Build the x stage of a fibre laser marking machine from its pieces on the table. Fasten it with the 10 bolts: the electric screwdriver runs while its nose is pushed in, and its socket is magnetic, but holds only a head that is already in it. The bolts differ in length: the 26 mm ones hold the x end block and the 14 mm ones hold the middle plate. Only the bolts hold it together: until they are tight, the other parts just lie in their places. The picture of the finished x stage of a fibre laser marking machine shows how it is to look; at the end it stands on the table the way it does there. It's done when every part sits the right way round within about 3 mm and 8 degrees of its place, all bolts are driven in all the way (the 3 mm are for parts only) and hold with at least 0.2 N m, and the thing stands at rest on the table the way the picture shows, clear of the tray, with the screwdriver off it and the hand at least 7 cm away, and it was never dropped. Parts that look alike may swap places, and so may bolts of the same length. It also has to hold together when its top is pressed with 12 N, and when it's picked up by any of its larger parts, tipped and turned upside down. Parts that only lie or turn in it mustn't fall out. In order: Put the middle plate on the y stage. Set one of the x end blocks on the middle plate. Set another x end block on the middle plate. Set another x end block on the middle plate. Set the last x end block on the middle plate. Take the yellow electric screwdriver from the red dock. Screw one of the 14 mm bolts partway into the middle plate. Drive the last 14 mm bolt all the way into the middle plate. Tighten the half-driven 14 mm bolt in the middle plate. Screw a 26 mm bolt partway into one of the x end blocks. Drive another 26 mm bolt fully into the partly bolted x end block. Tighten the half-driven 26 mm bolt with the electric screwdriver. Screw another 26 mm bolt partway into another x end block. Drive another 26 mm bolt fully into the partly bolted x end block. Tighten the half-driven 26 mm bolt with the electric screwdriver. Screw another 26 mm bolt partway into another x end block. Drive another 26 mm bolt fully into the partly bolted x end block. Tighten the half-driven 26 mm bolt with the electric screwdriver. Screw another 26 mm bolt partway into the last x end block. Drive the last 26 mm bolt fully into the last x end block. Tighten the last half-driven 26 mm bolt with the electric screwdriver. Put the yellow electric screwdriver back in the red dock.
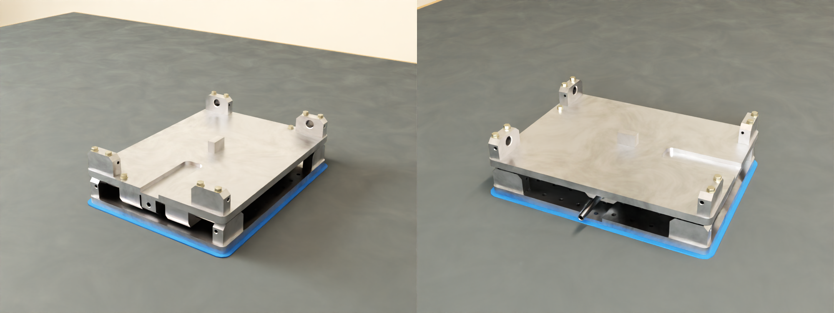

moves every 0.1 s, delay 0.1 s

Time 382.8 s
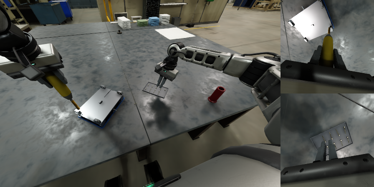C548 R533603360484599497419489557009e592544310 L428558314486596526412500453034e387499247 E482547

R530513519504489487500 L500499500
R522515514502492490500
R513511508501495494500
hold
